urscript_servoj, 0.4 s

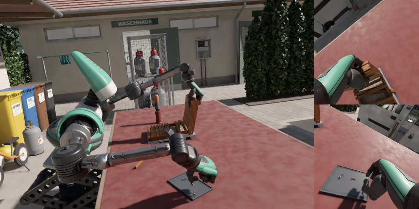R joints 72 89 -42 80 119 -69 -22, 556 -496 42, -8 30 -95, 97 25 0, 0, tips 18 36 107, 18 58 108, 6 44 74, -10 40 66, -22 40 59. L joints 134 -13 -84 9 92 -96 25, 691 -10 182, -41 -9 -91, -91 4 41, 0, tips 8 -35 122, 20 -51 122, 4 -50 121, -12 -52 120, -27 -68 109. Torso joints 62. Base. Camera 359 -1144 481, 12 97 -22, 99 -14 -9
servoj([1.2578, 1.5551, -0.7279, 1.3980, 2.0704, -1.2003, -0.3792]) # right
rq_move(254) # right
set_thumb([0.018, 0.036, 0.107]) # right
set_index([0.018, 0.058, 0.108]) # right
set_middle([0.006, 0.044, 0.074]) # right
set_ring([-0.010, 0.040, 0.066]) # right
set_little([-0.022, 0.040, 0.059]) # right
servoj([2.3450, -0.2297, -1.4669, 0.1652, 1.6140, -1.6715, 0.4290]) # left
rq_move(255) # left
set_thumb([0.008, -0.035, 0.122]) # left
set_index([0.020, -0.051, 0.122]) # left
set_middle([0.004, -0.050, 0.121]) # left
set_ring([-0.012, -0.052, 0.120]) # left
set_little([-0.027, -0.068, 0.109]) # left
set_torso([0.062])
set_base([0.000, 0.000, 0.0000])

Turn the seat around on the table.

servoj([1.2571, 1.5568, -0.7284, 1.3993, 2.0720, -1.1990, -0.3800]) # right
rq_move(255) # right
set_little([-0.022, 0.039, 0.059]) # right
servoj([2.3452, -0.2167, -1.4679, 0.1919, 1.6130, -1.6746, 0.4401]) # left
rq_move(254) # left
set_thumb([0.016, -0.070, 0.105]) # left
set_index([0.020, -0.041, 0.118]) # left
set_middle([0.005, -0.035, 0.111]) # left
set_ring([-0.012, -0.051, 0.119]) # left
set_little([-0.027, -0.067, 0.109]) # left
set_base([0.000, 0.000, 0.0001])
